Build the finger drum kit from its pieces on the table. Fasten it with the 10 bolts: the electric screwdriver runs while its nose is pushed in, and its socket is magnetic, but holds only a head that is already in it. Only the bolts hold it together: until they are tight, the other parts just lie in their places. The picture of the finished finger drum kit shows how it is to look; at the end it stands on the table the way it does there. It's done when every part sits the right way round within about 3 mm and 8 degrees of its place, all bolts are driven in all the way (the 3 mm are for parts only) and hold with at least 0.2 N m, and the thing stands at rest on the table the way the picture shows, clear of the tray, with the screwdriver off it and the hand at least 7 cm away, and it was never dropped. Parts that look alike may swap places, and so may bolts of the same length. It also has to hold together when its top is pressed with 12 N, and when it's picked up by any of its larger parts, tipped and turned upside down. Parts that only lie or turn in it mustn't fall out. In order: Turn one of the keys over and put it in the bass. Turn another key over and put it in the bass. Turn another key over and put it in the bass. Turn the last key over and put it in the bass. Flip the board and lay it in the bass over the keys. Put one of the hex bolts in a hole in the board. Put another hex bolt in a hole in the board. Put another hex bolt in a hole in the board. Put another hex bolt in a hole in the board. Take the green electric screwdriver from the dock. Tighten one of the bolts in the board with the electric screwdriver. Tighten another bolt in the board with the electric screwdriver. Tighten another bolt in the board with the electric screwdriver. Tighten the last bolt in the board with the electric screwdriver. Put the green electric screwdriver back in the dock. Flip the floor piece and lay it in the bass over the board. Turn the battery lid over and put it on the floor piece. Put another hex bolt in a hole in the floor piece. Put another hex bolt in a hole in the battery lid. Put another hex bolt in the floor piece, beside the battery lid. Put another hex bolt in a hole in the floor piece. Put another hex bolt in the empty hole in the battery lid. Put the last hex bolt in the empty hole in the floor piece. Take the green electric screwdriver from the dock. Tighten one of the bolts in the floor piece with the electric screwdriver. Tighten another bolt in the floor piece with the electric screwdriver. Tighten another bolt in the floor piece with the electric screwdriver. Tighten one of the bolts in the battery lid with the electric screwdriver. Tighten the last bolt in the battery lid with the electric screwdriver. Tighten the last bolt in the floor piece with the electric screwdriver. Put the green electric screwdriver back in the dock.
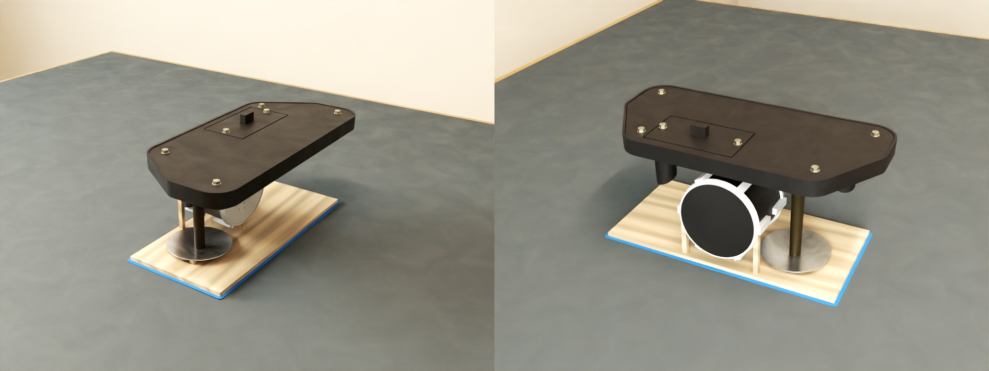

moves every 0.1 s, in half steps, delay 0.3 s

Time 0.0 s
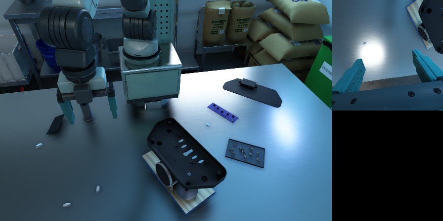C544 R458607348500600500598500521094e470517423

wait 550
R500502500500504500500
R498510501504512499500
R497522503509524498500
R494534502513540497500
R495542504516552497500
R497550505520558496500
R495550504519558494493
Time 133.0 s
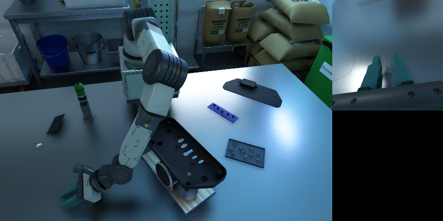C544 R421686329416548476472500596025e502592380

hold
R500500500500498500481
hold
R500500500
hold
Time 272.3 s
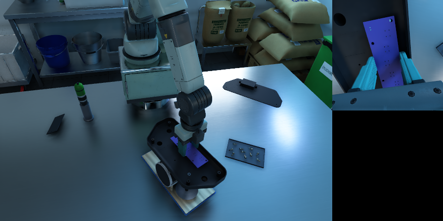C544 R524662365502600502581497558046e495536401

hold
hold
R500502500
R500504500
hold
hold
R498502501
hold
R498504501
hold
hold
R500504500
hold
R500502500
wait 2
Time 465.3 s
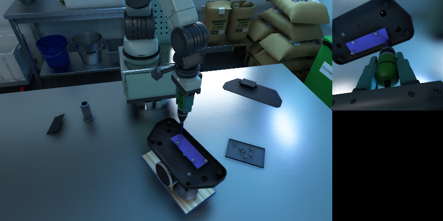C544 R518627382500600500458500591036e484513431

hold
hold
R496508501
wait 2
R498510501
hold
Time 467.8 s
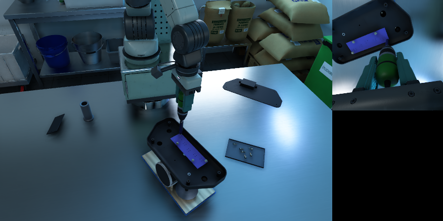C544 R518625382500600500458500591036e484512432

hold
R500500500
hold
hold
hold
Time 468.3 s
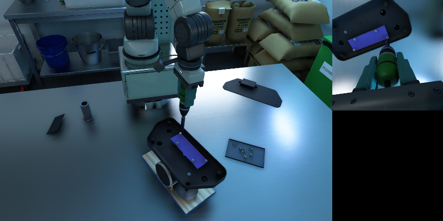C544 R519622382499600500458500591036e484511435

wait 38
R499504498
R497514500
R496518501
R496516498
R496510498
hold
R500498500
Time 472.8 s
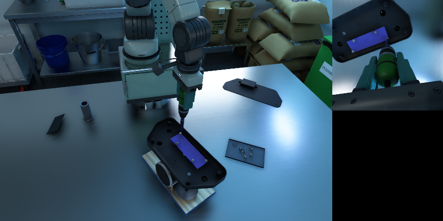C544 R518625382499600500458500591036e484512433

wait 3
R500500500
R500506500
R500510500
R500510500
R498510501
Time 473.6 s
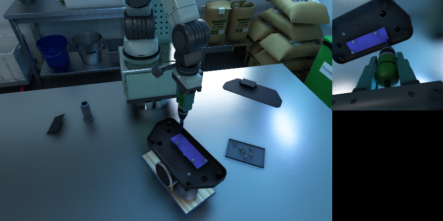C544 R518626382499600500458500591036e484512432

hold
hold
R501508502
hold
R496506498
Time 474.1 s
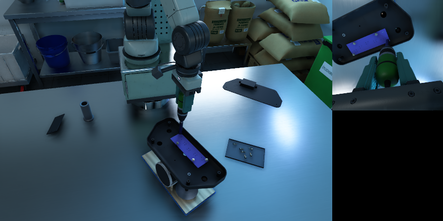C544 R518627382499600499458500591036e484513431

R496506498
R495508497
hold
hold
R496508498
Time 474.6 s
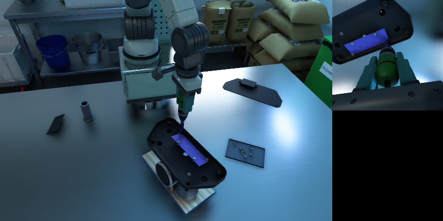C544 R518628382501600501458499591036e484513430

hold
hold
R496508498
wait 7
R496510498
hold
R496508498
hold
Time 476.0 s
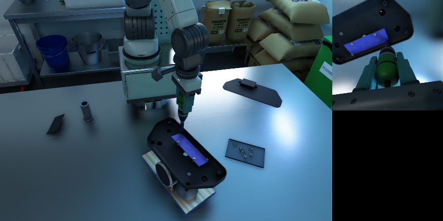C544 R518628382501600501458499591036e484513430

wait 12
R496510498
hold
R496508498
hold
hold
hold
hold
hold
hold
hold
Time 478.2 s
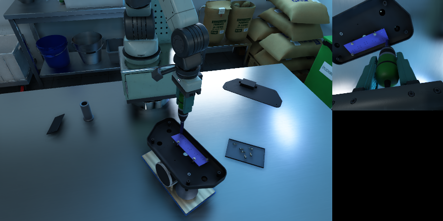C544 R518628382501600501458499591036e484513430

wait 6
R496510498
hold
R496508498
hold
hold
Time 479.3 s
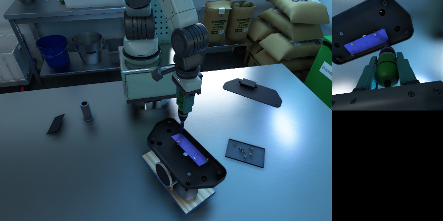C544 R518628382501600501458499591036e484513430

hold
hold
hold
hold
hold
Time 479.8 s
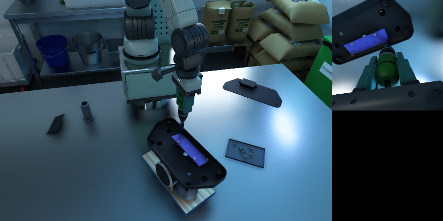C544 R518628382501600501458499591036e484513430

R496510498
hold
hold
hold
hold
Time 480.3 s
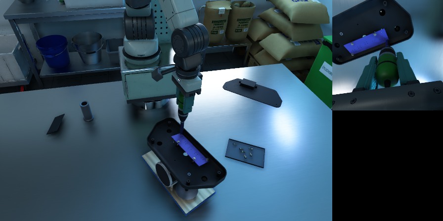C544 R518628382501600501458499591036e484513430

hold
hold
R497508500
R498508501
hold
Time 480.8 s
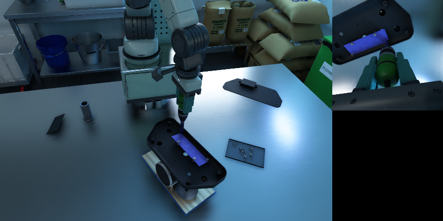C544 R518628382500600501458499591036e484513430

R498508501
R500508503
hold
hold
hold
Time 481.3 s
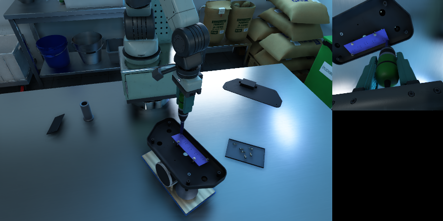C544 R518628382500600500458500591036e484513430

hold
hold
hold
R498506501
R498498501
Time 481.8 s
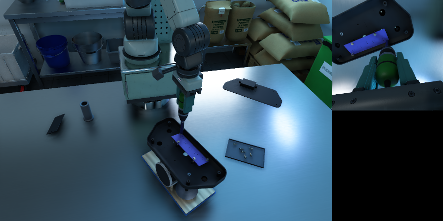C544 R518628382500600500458500591036e484513431

R500484500
R503466500
R504458502
R503476500
hold
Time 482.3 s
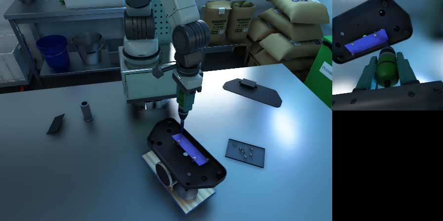C544 R518626382499600500458500591036e484512432

R502500499
hold
hold
hold
hold
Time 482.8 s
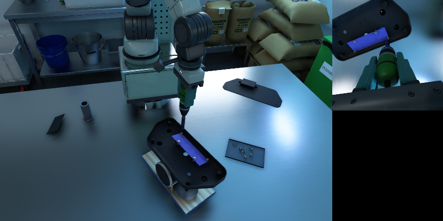C544 R519622383499600500458500591036e484511435

hold
hold
hold
hold
hold
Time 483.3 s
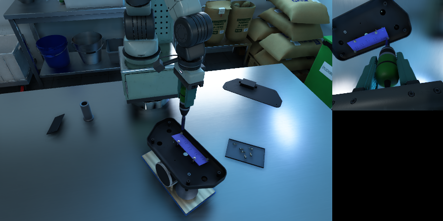C544 R519622383499600500458500591036e484511435

hold
hold
hold
hold
hold
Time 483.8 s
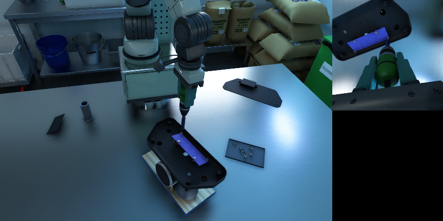C544 R519622383499600500458500591036e484511435

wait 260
R502498493
R504498480
R506498466
R510498453498500501500
R510498444
R510500441
R510502447500500500500
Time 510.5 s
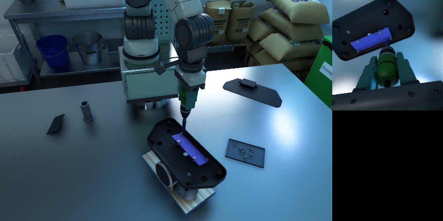C544 R520622378499600500458500591036e484512432

R509506461
R505510475
R502512490
R500512497
hold
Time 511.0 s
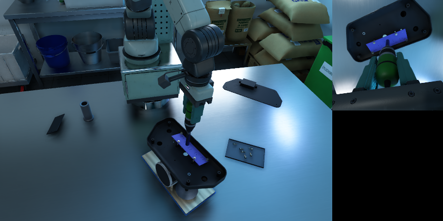C544 R523622365499600500458500591036e486518421

hold
hold
hold
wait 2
R498500501
R498504501
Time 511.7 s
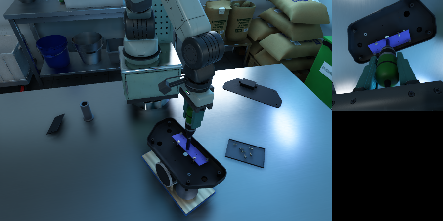C544 R523625363499600499458500591036e486519419

hold
R499502498
R499502498
R497502497
R499502498
R497502500
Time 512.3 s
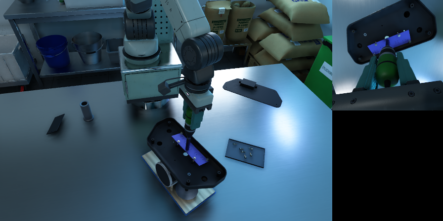C544 R522626363499600499458500591036e486519419

R497504500
R499504498
R500498500
hold
hold
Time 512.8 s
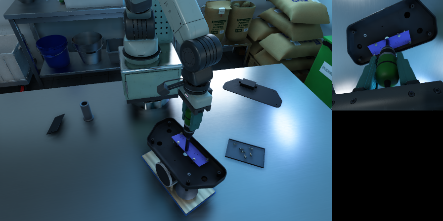C544 R522627363499600500458500591036e486520418

hold
hold
hold
hold
hold
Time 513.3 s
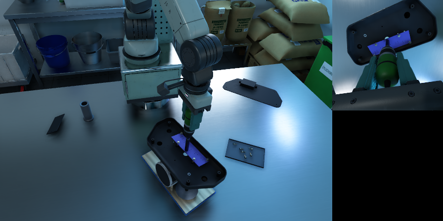C544 R522627363499600499458500591036e486520418

hold
hold
hold
hold
hold
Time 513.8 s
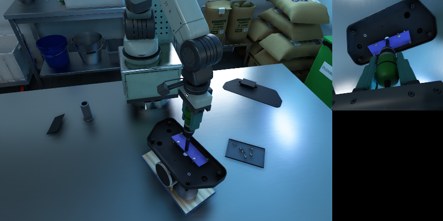C544 R522627363499600499458500591036e486520418

hold
hold
hold
hold
hold
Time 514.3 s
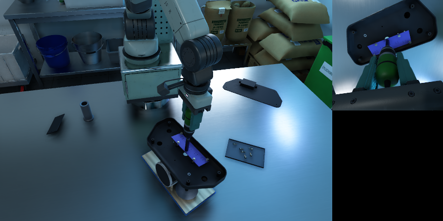C544 R522627363499600499458500591036e486520418

hold
hold
hold
hold
hold
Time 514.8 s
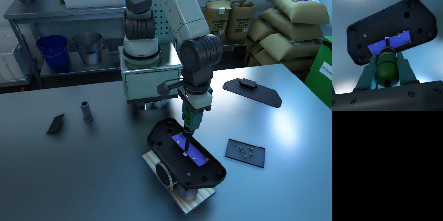C544 R522627363499600499458500591036e486520418

hold
hold
hold
hold
hold
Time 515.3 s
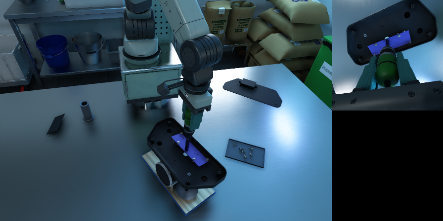C544 R522627363499600499458500591036e486520418

hold
hold
hold
hold
hold
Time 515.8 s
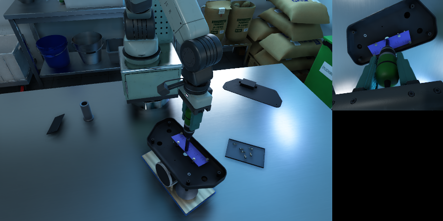C544 R522627363499600499458500591036e486520418

hold
hold
hold
hold
hold
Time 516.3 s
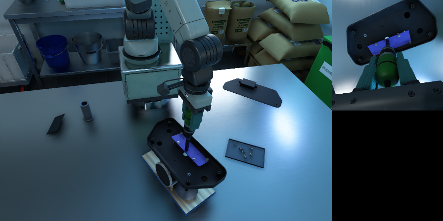C544 R522627363499600499458500591036e486520418

hold
hold
hold
hold
hold
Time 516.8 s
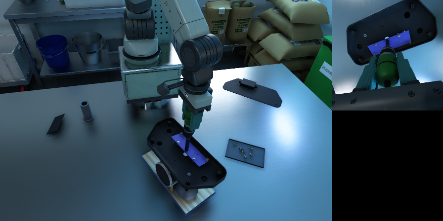C544 R522627363499600499458500591036e486520418

hold
hold
hold
hold
hold
